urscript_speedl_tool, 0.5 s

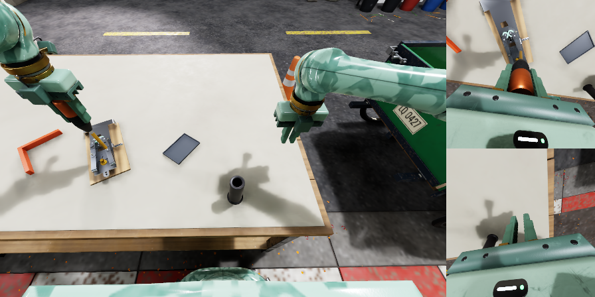R 189 403 323, 0 100 0, 100 0 2, 14. L -376 324 330, -1 100 0, 100 1 -4, 36. Base. Camera 524, 0 81 58, 100 0 0

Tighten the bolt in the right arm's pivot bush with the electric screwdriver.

speedl(in_tool([0.000, 0.000, 0.000, 0.00, 0.00, 0.00]), a=5) # right
rq_move(223) # right
speedl(in_tool([0.000, 0.001, 0.010, 0.00, 0.00, 0.00]), a=5) # left
rq_move(196) # left
set_base([0.000, 0.000, 0.000])
